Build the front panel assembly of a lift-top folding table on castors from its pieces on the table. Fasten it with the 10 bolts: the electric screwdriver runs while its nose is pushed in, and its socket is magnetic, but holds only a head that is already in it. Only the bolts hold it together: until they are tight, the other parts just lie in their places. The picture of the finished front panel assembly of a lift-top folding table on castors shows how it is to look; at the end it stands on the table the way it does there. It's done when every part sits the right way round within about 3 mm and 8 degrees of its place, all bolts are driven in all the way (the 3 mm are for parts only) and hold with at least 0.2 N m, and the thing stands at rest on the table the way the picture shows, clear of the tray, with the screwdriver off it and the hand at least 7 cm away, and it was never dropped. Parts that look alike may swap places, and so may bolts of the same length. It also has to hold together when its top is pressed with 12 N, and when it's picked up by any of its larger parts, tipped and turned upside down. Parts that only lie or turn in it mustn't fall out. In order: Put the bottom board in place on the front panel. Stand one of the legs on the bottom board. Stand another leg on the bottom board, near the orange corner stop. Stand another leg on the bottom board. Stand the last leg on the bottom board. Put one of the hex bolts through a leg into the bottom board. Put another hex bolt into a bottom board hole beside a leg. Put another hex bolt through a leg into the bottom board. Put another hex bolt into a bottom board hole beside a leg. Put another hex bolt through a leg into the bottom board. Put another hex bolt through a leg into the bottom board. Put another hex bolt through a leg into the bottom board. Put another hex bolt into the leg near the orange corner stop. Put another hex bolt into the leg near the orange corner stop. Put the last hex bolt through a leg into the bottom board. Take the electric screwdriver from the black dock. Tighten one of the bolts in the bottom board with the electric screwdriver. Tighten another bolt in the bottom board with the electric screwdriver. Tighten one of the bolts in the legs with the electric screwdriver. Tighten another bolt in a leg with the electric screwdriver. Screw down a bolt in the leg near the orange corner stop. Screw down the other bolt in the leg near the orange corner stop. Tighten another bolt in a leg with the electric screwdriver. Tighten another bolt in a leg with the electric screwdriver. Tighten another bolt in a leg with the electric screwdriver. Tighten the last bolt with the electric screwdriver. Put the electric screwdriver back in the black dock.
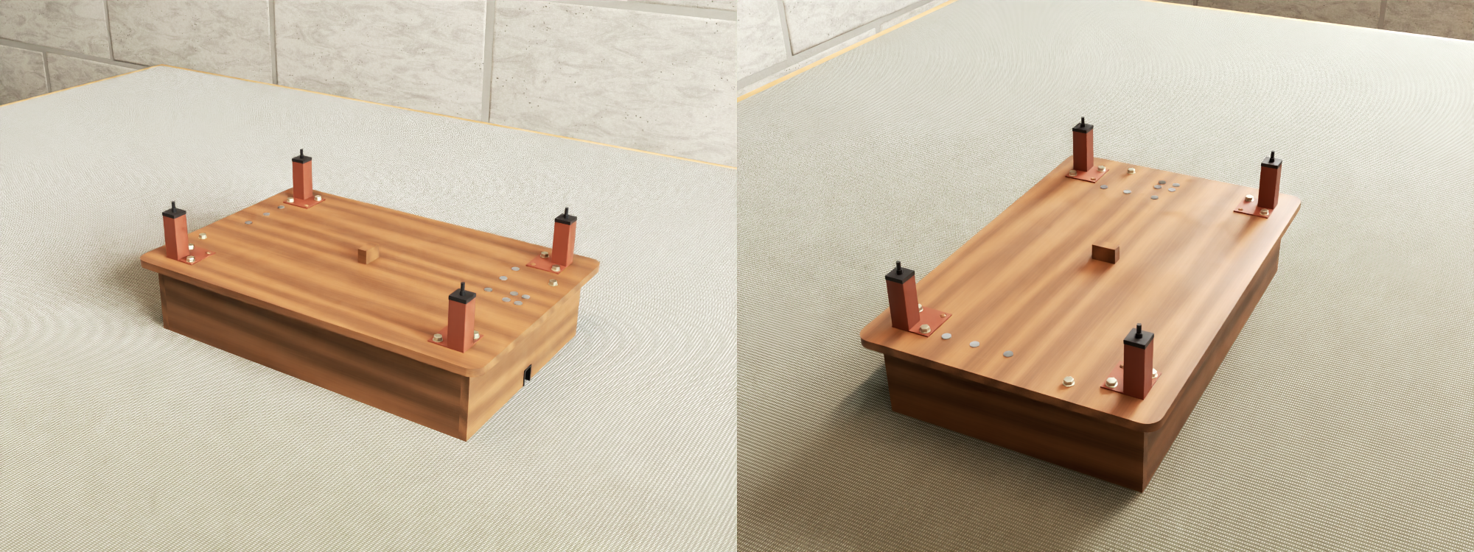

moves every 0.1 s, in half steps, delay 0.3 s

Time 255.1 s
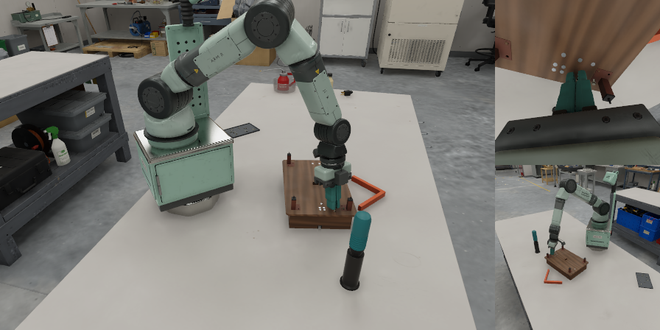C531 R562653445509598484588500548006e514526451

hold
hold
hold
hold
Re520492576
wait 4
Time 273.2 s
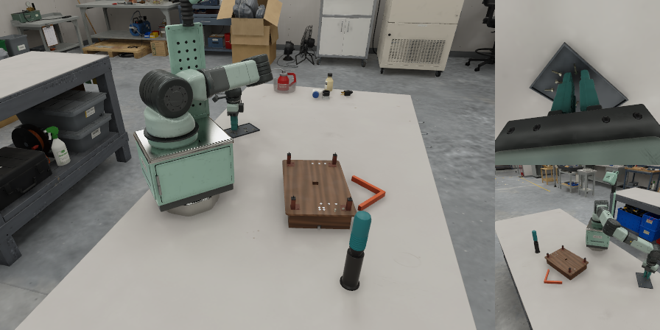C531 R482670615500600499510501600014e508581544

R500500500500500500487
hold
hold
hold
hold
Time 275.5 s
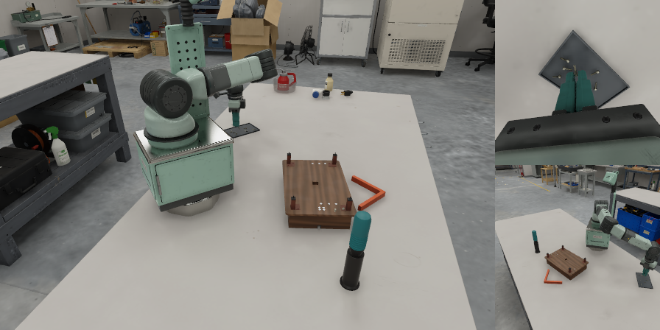C531 R486662608501600500509500600006e514574537

R555506414498496502500
R555506414500496500500e540488417
R555506414500496500500
R555504414498496500500e530488414
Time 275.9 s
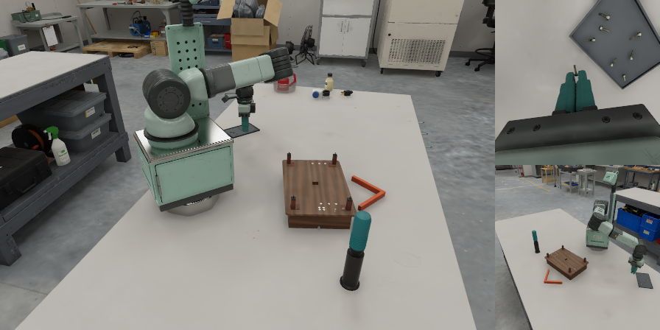C531 R498662589500600500505500600006e525570520

R552502415498496500500
R553504413500496500500
R549504421500496500500e515490417
R546502427
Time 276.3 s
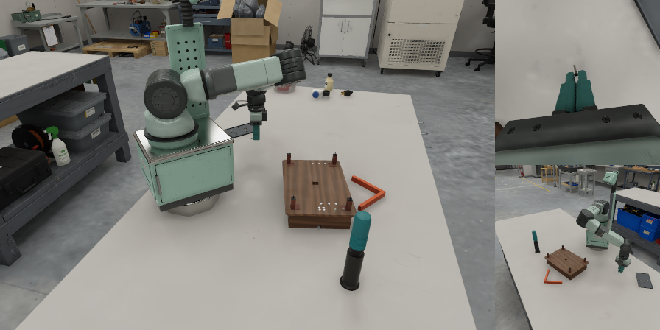C531 R509663572501600500503500600006e531568505

R541506438500498500500
R535514447500498500500
R525520461498498500500e502512464
R514528476
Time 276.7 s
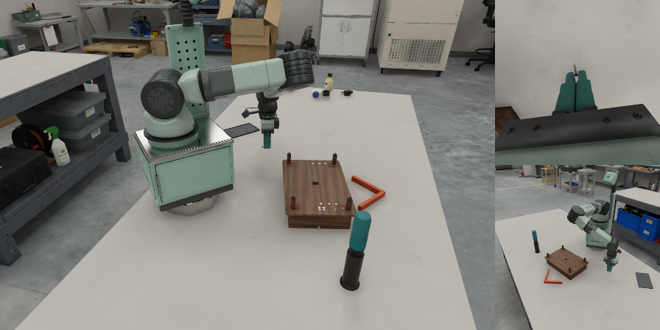C531 R520664553501600500500500600006e534565484

R508530489
R505524495500500500500
R500516498
R500508500
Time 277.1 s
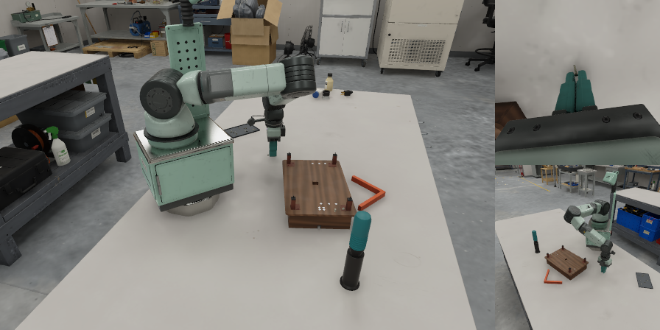C531 R524670548501600499499501600006e534568479

hold
hold
hold
hold
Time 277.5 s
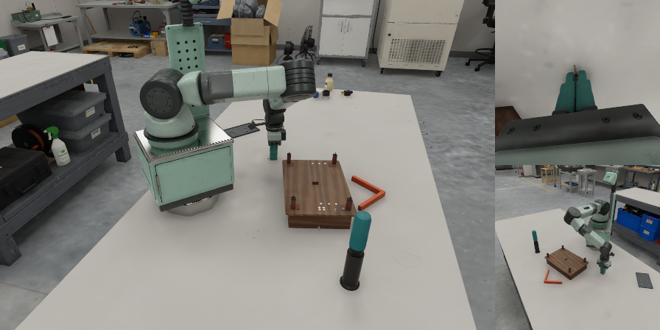C531 R524672547501600499499501600006e535570479

hold
R500500500500500500514
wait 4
R498496500501500506500
R498490500501500516500
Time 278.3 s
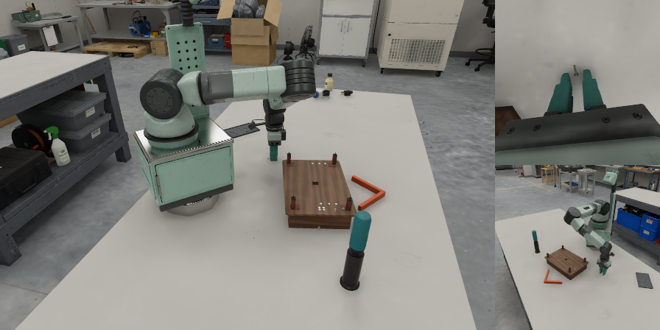C531 R524672547501600499499501600020e535570479

R498488500500500526500
R496488499498500536500
R494488499499500546500e501550482
R494490501500500553500
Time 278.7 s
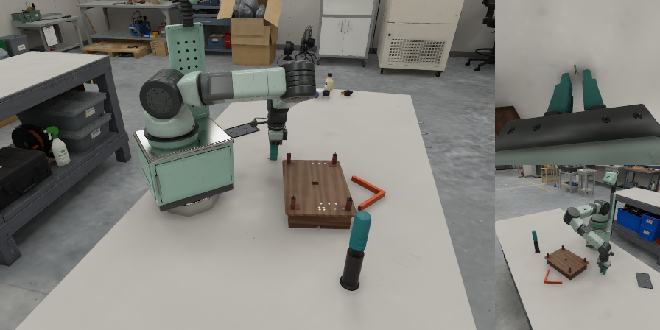C531 R524670547489599500499500600020e535571477

R492492501499500555500
R490494500499498555500
R492496501499498555500e492574525
R494496501497500554500
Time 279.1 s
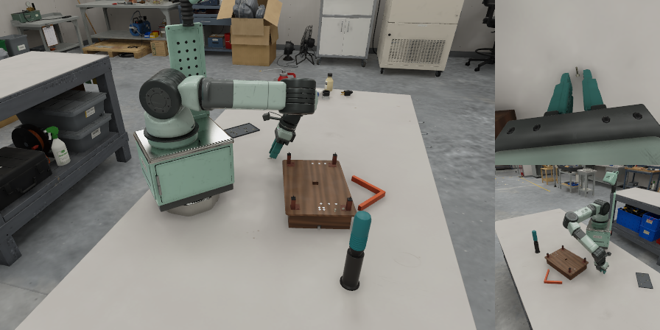C531 R523668547453588499499500600020e535583475

R494500501498500550500
R494502499499500546500e488548551
R496504499498500538500e487532553
R500504500499500530500e487526553
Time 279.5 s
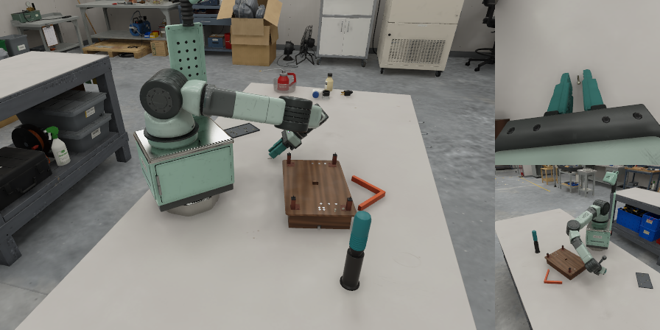C531 R521667547422562499498500600020e532598482

R500504500498500524500
R500504500499500516500e491516533
R500502500501498508500
R500500500499498504500
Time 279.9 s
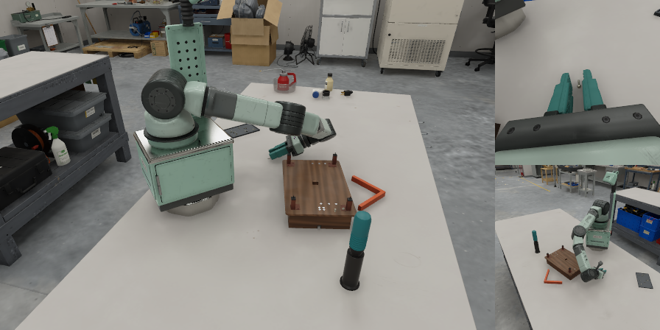C531 R521667547410543499498500600020e530603490

R500502502500500502500e498496512
hold
hold
hold
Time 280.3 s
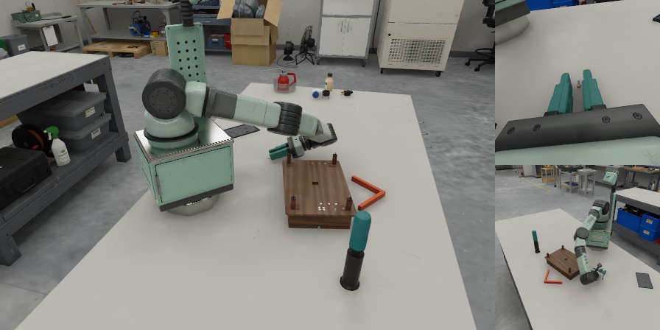C531 R521668547407537498498500600020e529605496

hold
R500500500500500502500
hold
hold
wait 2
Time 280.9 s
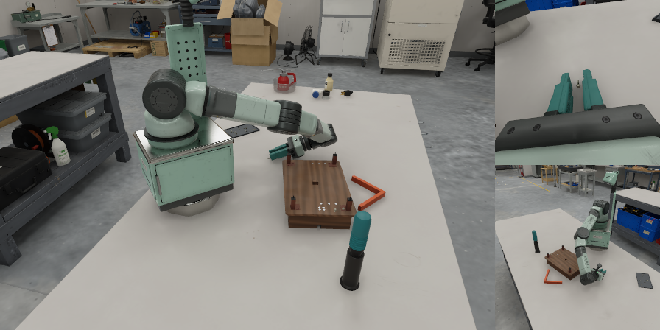C531 R521668547407536498498500600020e529605497

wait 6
R498500498
R496502497e504490501
hold
R498502500
R500504500e499496506
R500504500
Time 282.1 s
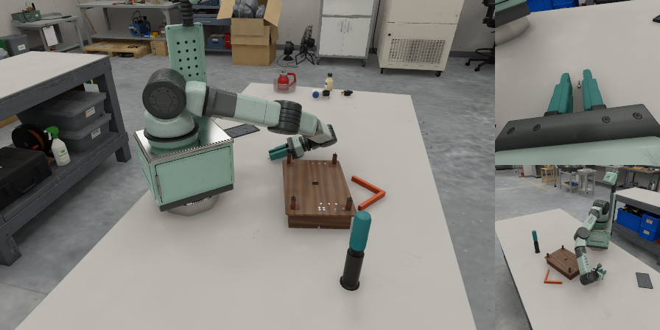C531 R520668547407536498498500600020e529604497

hold
R500502500
R500504500
R500500500
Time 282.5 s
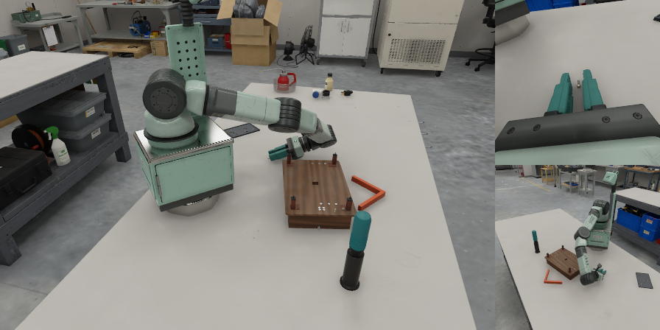C531 R520669547407536498498500600020e529603498

hold
hold
hold
hold
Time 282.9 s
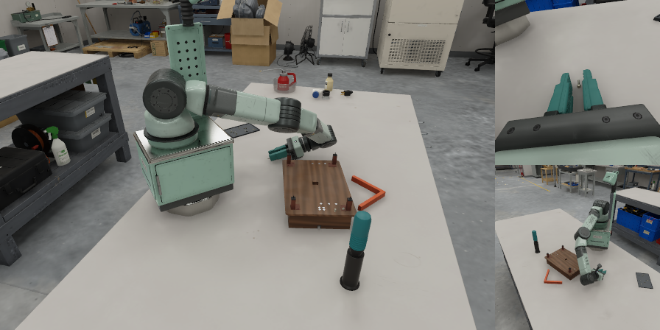C531 R520669547407536498498500600020e529604498

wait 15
R502500500500500500480
hold
R500500500
hold
hold
hold
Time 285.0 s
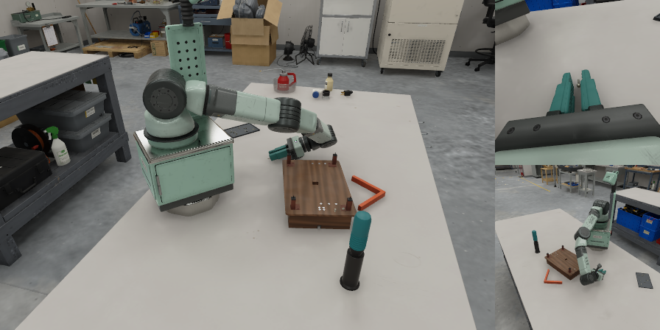C531 R520669547407536498498500600006e529604498

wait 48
R500494500
R500478498500498500500
R501458494501492496500
R507438483502478488500
R513432472503462480500
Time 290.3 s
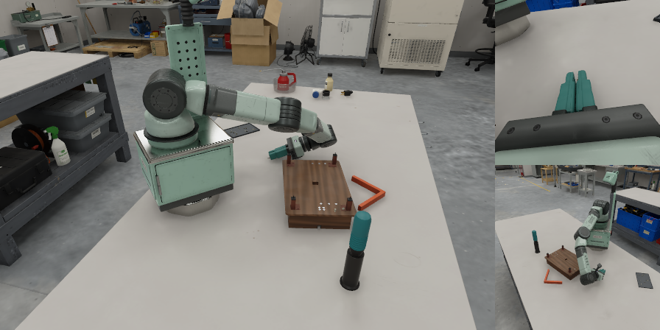C531 R520668547407536498498500600006e529603498

R518446462506446475500
R524462455511434469500e504418515
R528476454516428466500
R531484456522424467500
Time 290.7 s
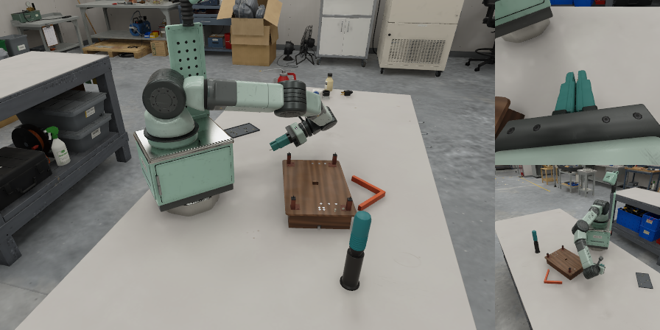C531 R522655542414546479476499597006e532589496

R535490457527420472500e499424480
R537492459532422477500
R536490463538418480500
R534490465541418486500e494434422
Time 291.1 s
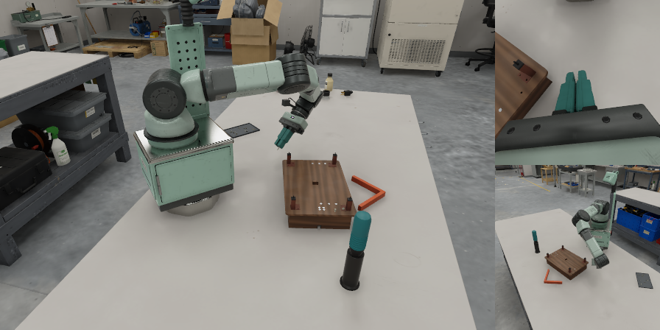C531 R529650531455572447423499564006e533567496

R532488467544416493500
R529484470545416499500e488454389
R525482472543416507500
R521484471540416515500e477488371
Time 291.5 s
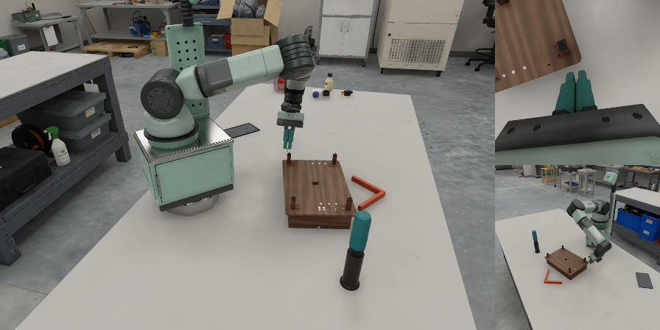C531 R536648524492588454401498514006e532555485

R517484472537416520500
R515486472534416526500e472528384
R511492471528422529500
R506504473522432528500
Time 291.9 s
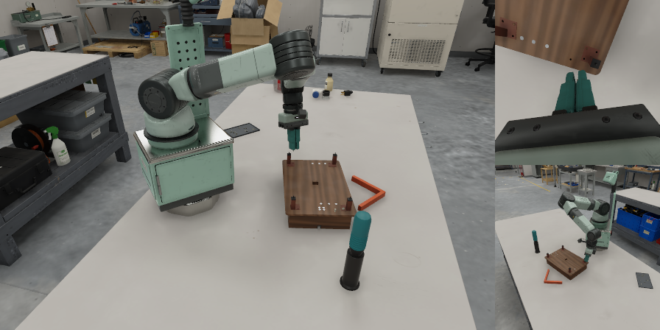C531 R542644517505599489418497443006e526549453

R501526480515450523500e499556467
R496542487508466513500
R495538493503482507500
R498526500
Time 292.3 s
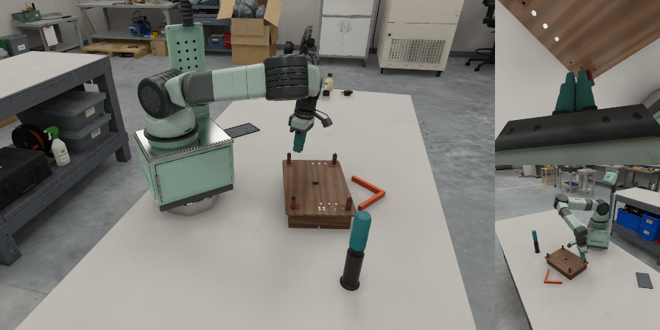C531 R543645512486599504456498410006e523559438

R498514502
R498506500500500500500
hold
R500502500
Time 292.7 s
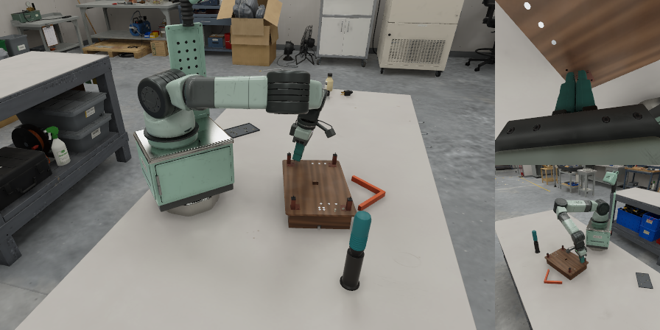C531 R543651511483598504463498407006e524564438

hold
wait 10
R498502500502500498500
R498504500
R498506500
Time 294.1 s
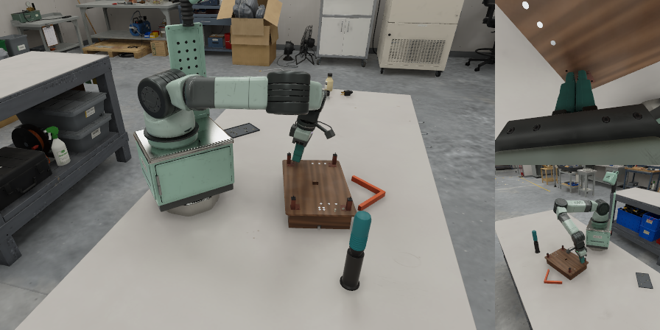C531 R543652511483598504463498407006e524564438

hold
R500502502
R500502500
R500504500
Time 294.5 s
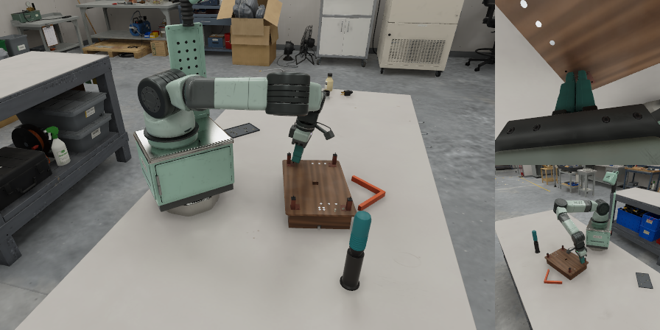C531 R542653511484598505463499407006e524565438

hold
R500504500
R500506500
R500500500
hold
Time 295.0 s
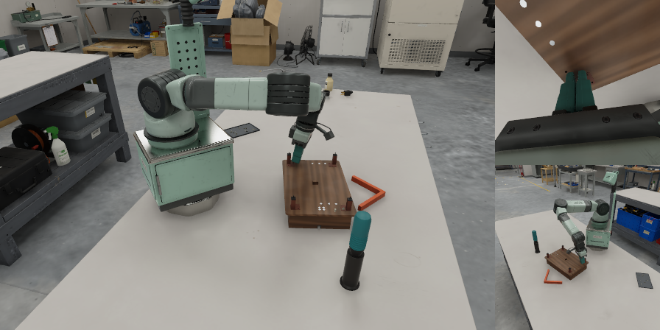C531 R542653511483598505463499407006e524565438

hold
hold
hold
hold
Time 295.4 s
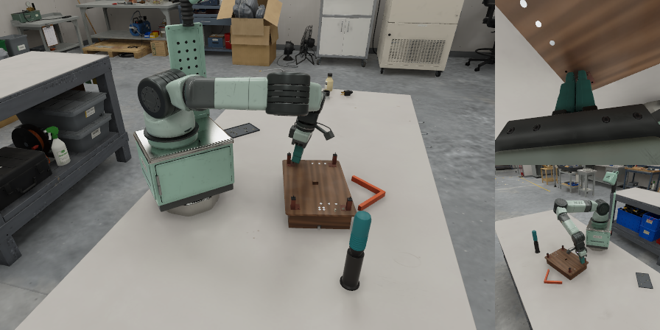C531 R542653511484598505463499407006e524565438

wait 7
R500502500
R500504500
hold
hold
hold
hold
R498502498
hold
R500504498
R502502500
hold
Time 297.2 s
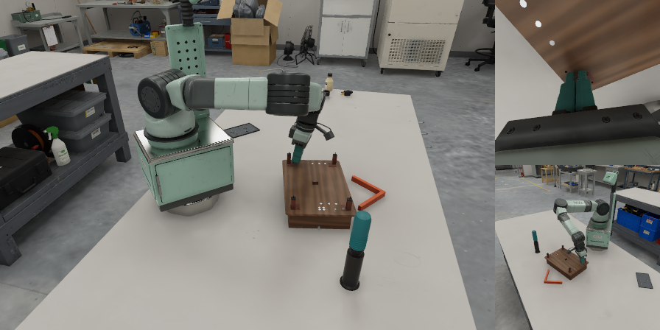C531 R542653511484598505463499407006e524565438

R502500502
R502502502
R500504502
R498504502
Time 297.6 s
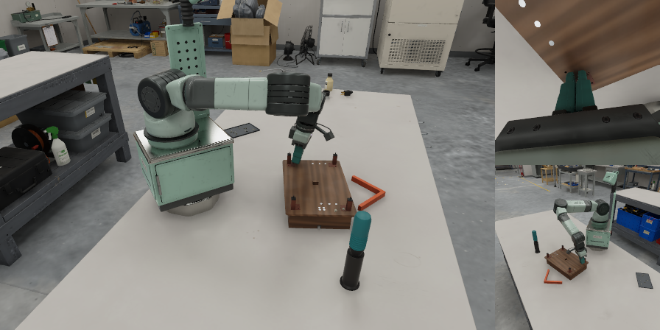C531 R542654511483598505463499407006e524565438

hold
R498502498
hold
R500504500
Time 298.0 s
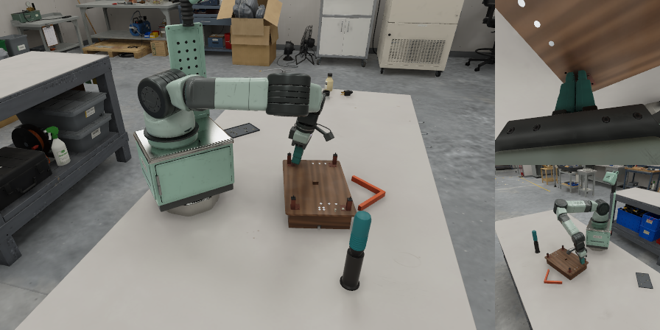C531 R542654511484599505463499407006e524565438

R502504500
hold
R500502500
R500504500
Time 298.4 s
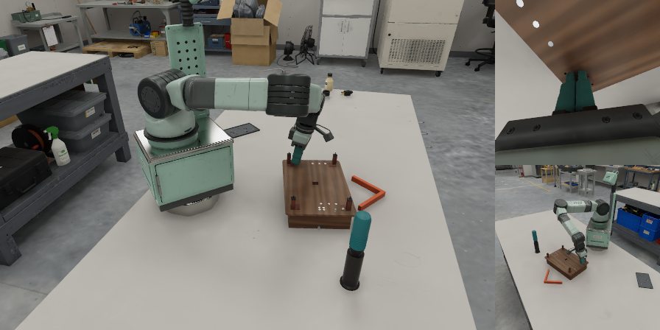C531 R542655511484598505463499407006e524566438

hold
hold
hold
hold
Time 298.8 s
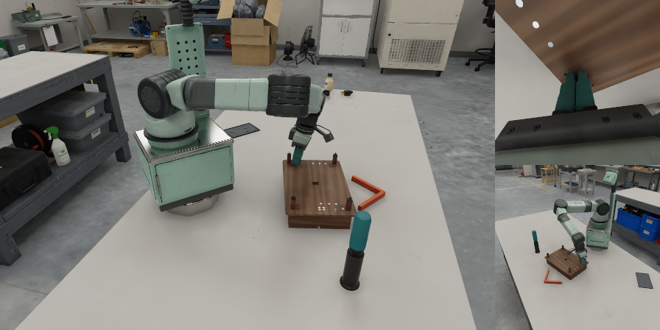C531 R542655511483598505463499407006e524566438

Re503354592
hold
hold
hold
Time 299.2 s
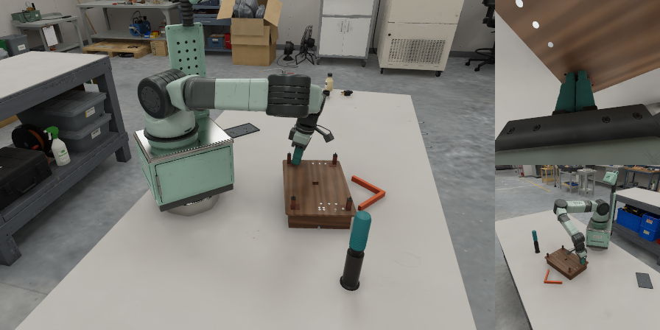C531 R542655511482598505464498407006e525556444

hold
hold
hold
hold
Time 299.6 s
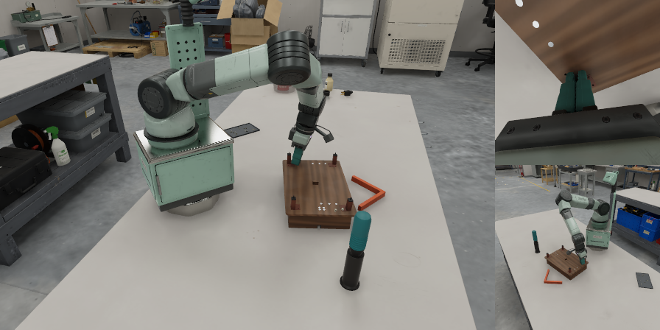C531 R542655511483598506463499407006e525548449

hold
hold
R502502500
hold
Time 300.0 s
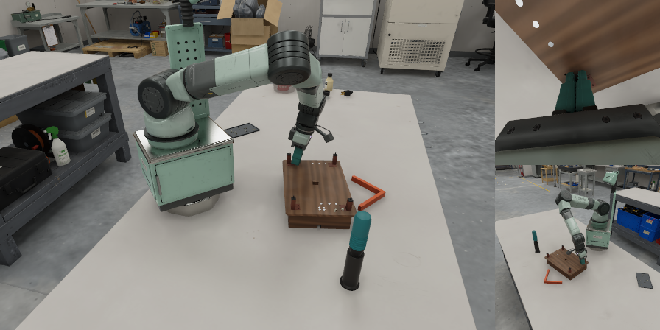C531 R542655511483598506463499407006e525548449

R500500498
hold
R502502498
hold
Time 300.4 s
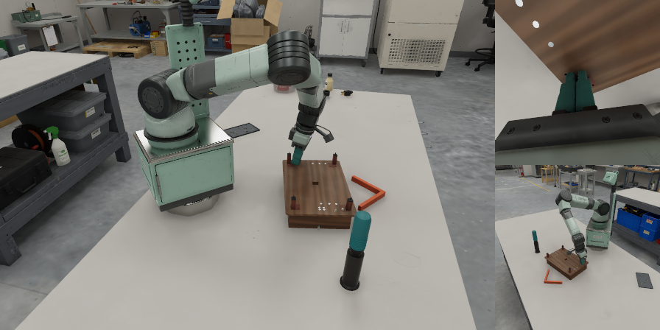C531 R542655511483598505463499407006e525547449

R504502499
R502502500
hold
R502500500
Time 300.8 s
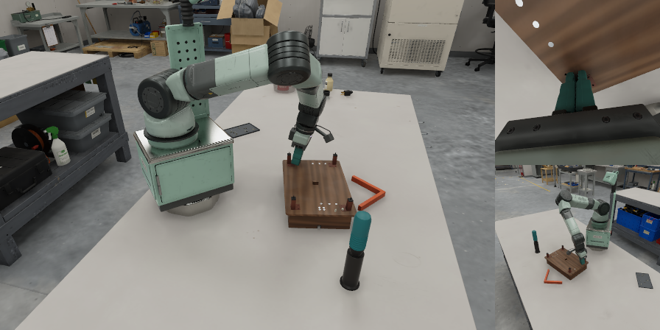C531 R542655511483598506463499407006e525548449

hold
hold
hold
hold
hold
